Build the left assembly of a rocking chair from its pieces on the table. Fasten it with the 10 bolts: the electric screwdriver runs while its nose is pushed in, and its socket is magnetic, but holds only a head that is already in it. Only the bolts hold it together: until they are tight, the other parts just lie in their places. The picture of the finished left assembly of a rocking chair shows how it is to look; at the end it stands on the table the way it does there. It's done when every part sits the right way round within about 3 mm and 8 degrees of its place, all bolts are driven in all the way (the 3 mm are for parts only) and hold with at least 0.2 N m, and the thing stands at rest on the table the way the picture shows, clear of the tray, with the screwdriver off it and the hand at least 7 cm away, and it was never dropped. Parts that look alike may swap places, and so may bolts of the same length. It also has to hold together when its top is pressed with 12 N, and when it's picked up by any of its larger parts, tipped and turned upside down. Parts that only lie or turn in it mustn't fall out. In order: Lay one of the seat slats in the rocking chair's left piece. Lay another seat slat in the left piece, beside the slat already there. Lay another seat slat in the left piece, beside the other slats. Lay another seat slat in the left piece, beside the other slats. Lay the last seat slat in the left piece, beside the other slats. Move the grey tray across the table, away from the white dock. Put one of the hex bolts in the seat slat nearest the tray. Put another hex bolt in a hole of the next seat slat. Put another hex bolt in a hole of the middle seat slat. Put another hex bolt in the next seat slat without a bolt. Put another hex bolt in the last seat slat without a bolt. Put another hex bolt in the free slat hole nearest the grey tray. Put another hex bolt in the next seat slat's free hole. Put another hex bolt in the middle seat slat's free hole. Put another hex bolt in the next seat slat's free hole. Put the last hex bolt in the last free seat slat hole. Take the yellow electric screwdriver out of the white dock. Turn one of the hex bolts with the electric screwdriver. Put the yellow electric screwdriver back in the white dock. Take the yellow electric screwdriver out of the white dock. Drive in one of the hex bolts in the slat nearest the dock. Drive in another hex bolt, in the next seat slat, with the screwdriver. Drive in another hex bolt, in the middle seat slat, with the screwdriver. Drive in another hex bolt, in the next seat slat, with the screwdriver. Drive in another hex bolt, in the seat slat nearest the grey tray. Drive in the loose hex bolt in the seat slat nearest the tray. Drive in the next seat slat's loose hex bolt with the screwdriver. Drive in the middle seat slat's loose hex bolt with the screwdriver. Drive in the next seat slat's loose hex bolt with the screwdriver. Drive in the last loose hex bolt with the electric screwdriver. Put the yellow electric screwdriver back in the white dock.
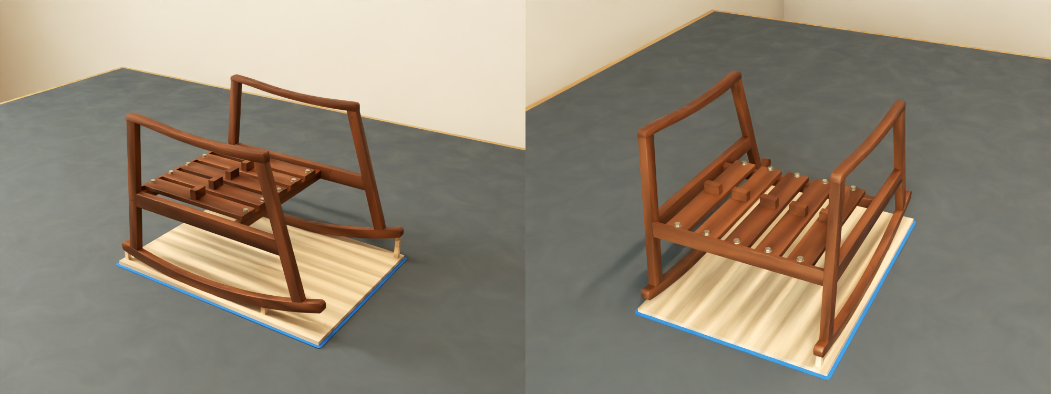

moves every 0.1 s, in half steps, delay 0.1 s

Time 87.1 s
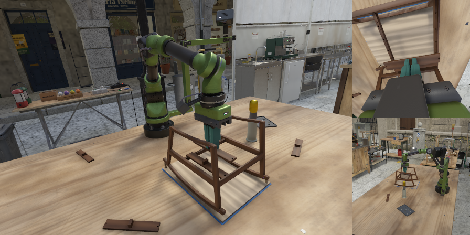C520 R522570363500600500557500418006e479493425

R500514500
R497508501
R497506501
R498506499
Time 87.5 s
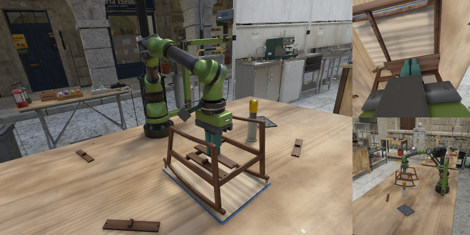C520 R522573363500600500557500418006e479494424

hold
hold
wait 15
R500502500
R500506500
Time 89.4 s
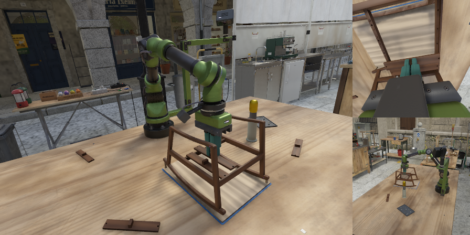C520 R522573363500600500557500418006e479494424

R502508501
R502508501
R501508498
R501506498
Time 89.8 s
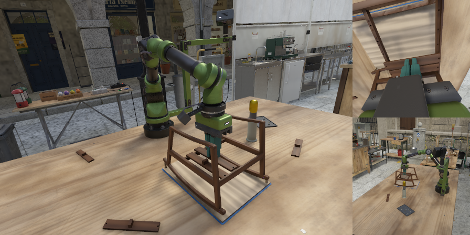C520 R522575363500600500557500418006e479495423

R501504498
R500504500
R500504500
R500504500
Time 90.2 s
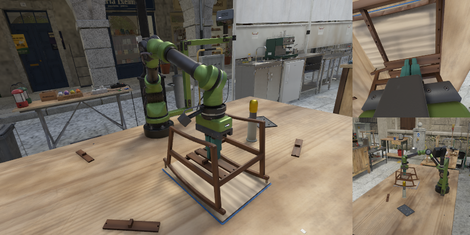C520 R522576363500600500557500418006e479495423

R502504501
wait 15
R500504500500500500515
hold
hold
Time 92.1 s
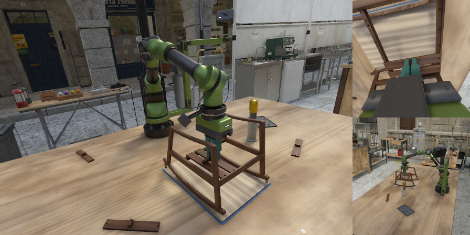C520 R522576363500600500557500418014e480495423

hold
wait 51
R500500500
R500490500
R504474502
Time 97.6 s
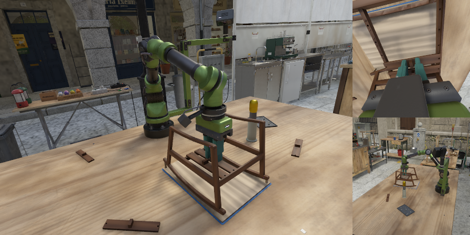C520 R522576363500600500557500418021e480495423

R512452506500502500500
R526436516501506498500
R540428527499512497500
R554428535497518496500
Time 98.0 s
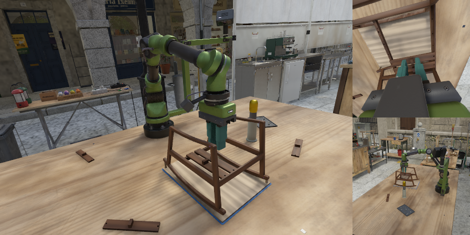C520 R528563366501600499553499415021e482491427

R563432539498526495500
R569436540499532493500
R577446542499536493500
R584458542499536493500
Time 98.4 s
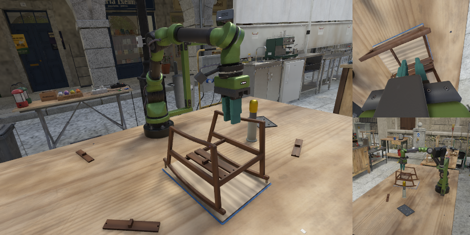C520 R543549375505600497532496405021e487488433

R589478542499536493500
R592500541499536493500
R592516539500534491500
R591526538500532491500
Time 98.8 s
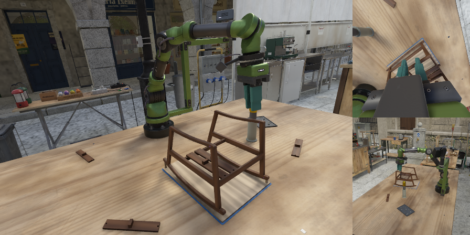C520 R563548384509599495506495400021e497490435

R586534538499532493500
R584540539499532493500
R584542537499532493500
R585544540500532491500
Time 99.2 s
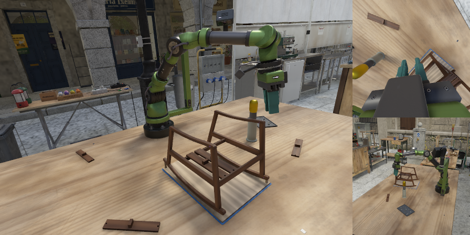C520 R581556392513599492481495402021e508496437

R581548540500532491500
R579550539499530493500
R580554537499530493500
R576556535500530491500
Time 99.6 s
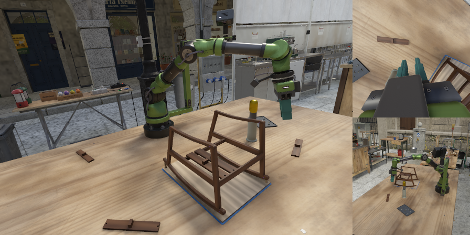C520 R599567400516598489459496409021e520504440

R572564535502528492500
R565570531501526494500
R553574528499520493500
R539572520498514495500
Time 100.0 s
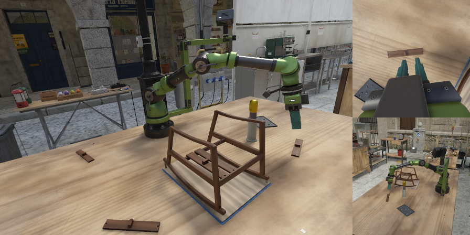C520 R613582407518597486442499418021e530516443

R525560513499508497500
R513546505501504498500
R505532503501502498500
R501524503
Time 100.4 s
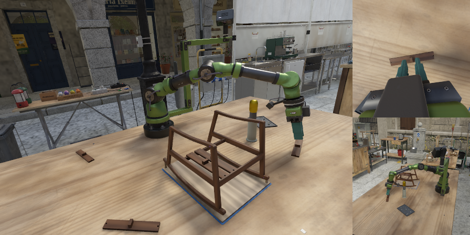C520 R617593409519597485439500421021e534523444

R500516500
R498512499e497506492
R500508500
R499508502
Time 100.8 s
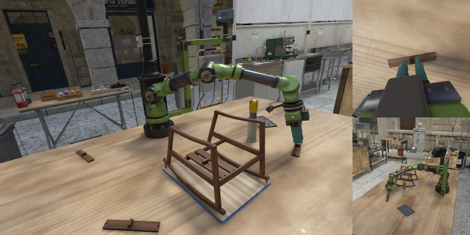C520 R617596409519597485439500421021e534524443

hold
hold
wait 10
R500502500
R500510500
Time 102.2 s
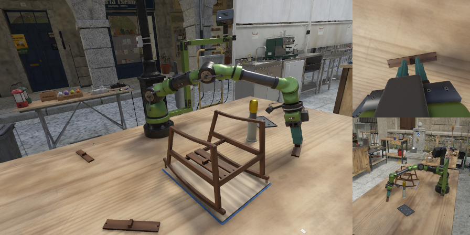C520 R617596410519597485439500421021e534524443

R500516500
R500516500
R502512501
R502510501
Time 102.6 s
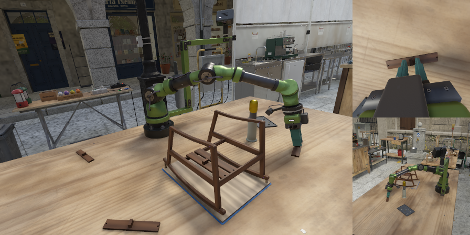C520 R617599410519597485439500421021e534525442

R503506499
R500504500
hold
R500500500
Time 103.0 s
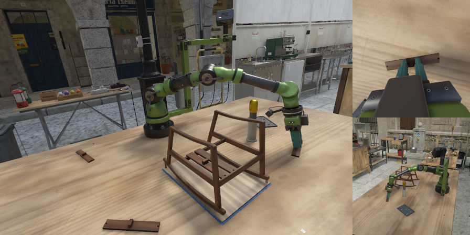C520 R617600410519597485439500421021e534526442

R500500500500500500478
hold
hold
R501500498
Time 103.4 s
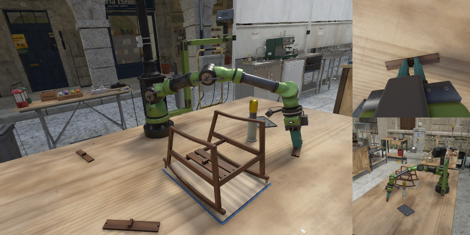C520 R617600410519597485439500421007e534526442

hold
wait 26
R500498500
R500488500
R496474498
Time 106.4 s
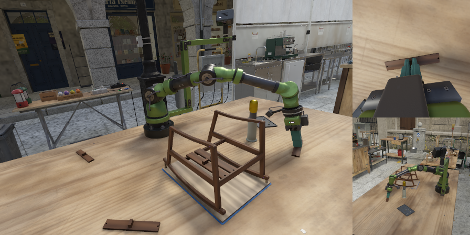C520 R617600410519597485439500421006e534525442

R491452491500498500500
R481434481499494502500
R466420471500488504500
R454416463500480504500
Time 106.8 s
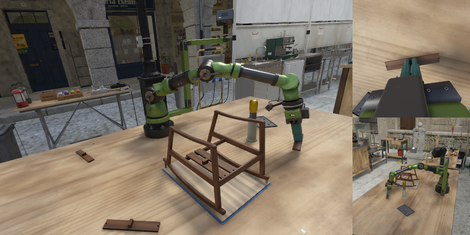C520 R614588407519597485441499419006e530518441

R449418460499474506500
R445424463499468506500
R439430466499466506500
R433432465500466504500
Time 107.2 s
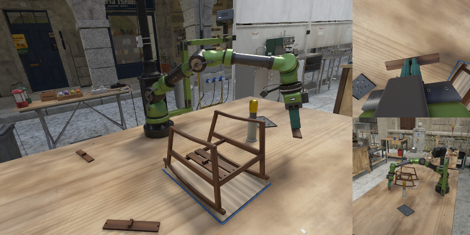C520 R602571398518598489460497409006e520507437

R431436464502468505500
R430438466502468505500
R427440467500466504500
R422444468501466503500
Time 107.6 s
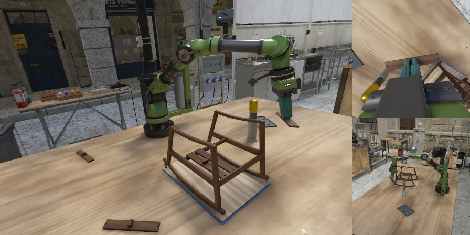C520 R587557391517598493484496401006e509498435

R416448467504466502500
R413454468504466502500
R412464470502468501500
R411472472503468499500e439478491
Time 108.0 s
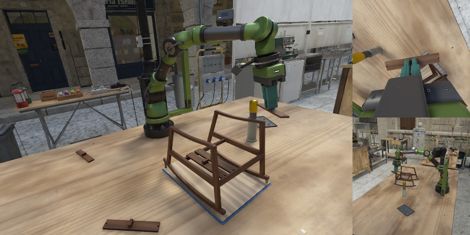C520 R569546384517598499509497400006e497492433

R406486472503466499500
R406500469503466499500
R408518468504468497500
R412534466505468496500
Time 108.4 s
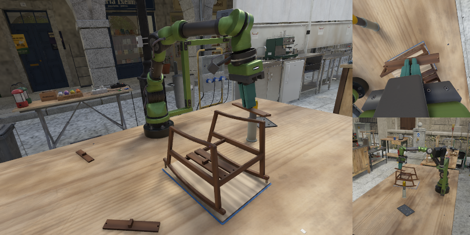C520 R548544377518598505533499406006e484489431

R422552464505470496500
R434566466505472496500
R450576474504480497500
R466578483501486498500
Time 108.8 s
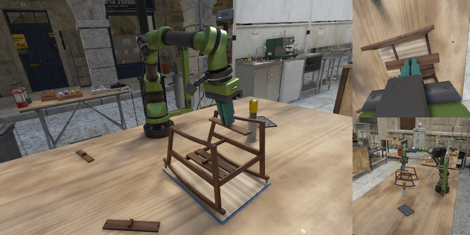C520 R532556370520597513553500415006e476492426

R483564489
R495544493500498500500
R497530496
R498520499
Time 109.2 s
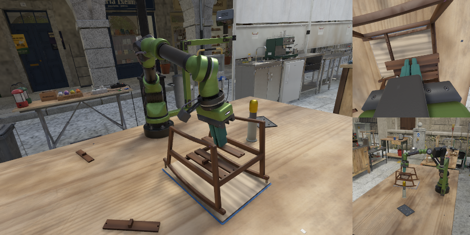C520 R529569368520597514557500418006e475495422

R500514500
R500510500
R499508502
R500506500
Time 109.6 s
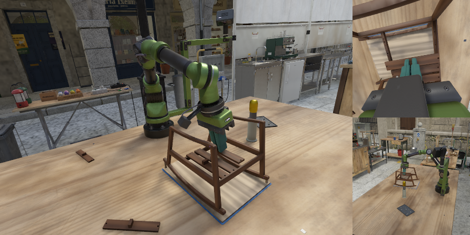C520 R529572368520597514557500418006e475496422

hold
hold
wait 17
R500502500
R500506500
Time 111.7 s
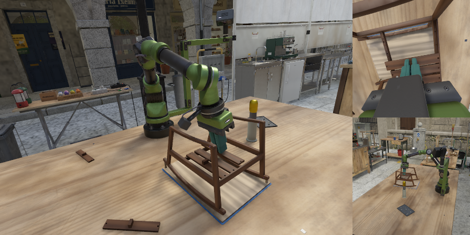C520 R529572368520597514556500417006e475496422

R501510498501498498500
R502508496
R502506496
R502506496
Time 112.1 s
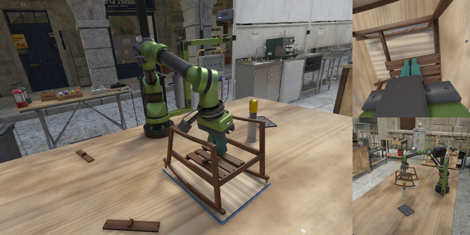C520 R529574368520597515557500418006e475497421

R501506498
R501506498
hold
R503504499
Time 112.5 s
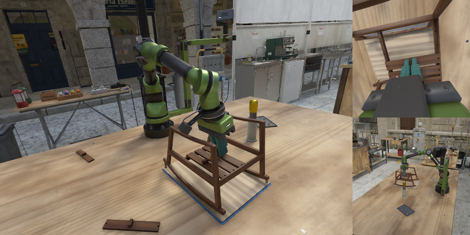C520 R529575367520597515557501418006e475498420

R503504499
hold
R503504499498500499500
hold
hold
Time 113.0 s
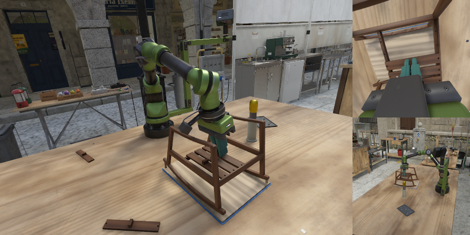C520 R529575367520597514557500418006e475497420

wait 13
R503504499500500500515
hold
hold
hold
R500502500
hold
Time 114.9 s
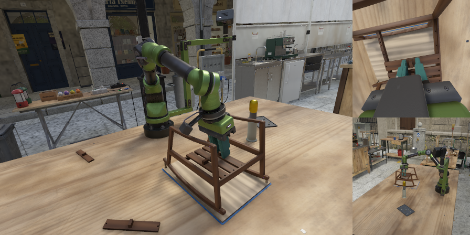C520 R530576367520597514557500418021e475498420

hold
hold
hold
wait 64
R500494500
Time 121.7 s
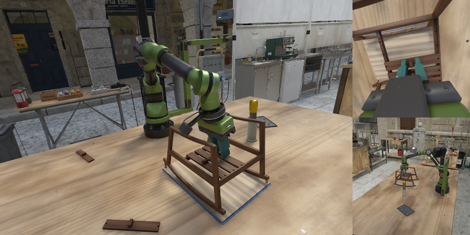C520 R529576367520597514557500418021e475498420

R500482500
R495462497500502500500
R487440495500508500500
R473424491499520502500
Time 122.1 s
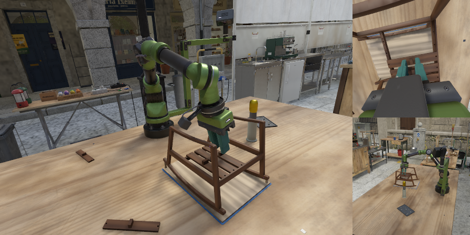C520 R528568367520597514555500416021e475495422

R460418486498536504500
R451420481497550505500
R448432478499556506500
R444448473500560504500
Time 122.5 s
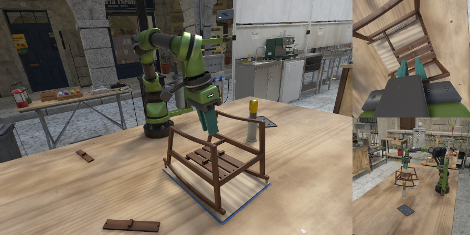C520 R518551363520598505524500403021e472488430

R436464467500560504500
R433484465501560503500
R432504462501560503500
R432522462501560503500
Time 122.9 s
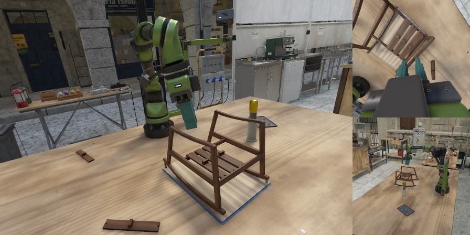C520 R504547356519598497478501402021e470487432

R433534463503560504500
R437542465504560502500
R440548464502560501500e484514483
R439554466502562501500
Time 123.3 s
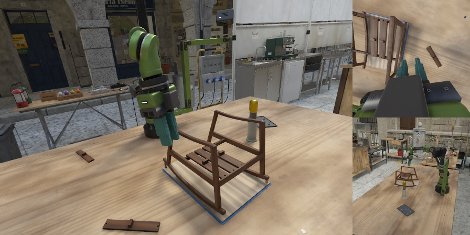C520 R490555348514599491437502422021e467489429

R438556468502562501500
R439556470501560503500
R443556471503560504500
R448558471502560501500
